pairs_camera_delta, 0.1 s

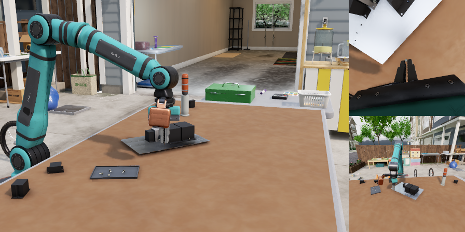R -36 85 1344, 0 99 16, 100 1 -6, 6. Camera 475, 0 -97 -25

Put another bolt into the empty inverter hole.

position x=+12 y=-6 z=+23 rotation rx=+7.1 ry=-8.4 rz=-2.3 grip=-6
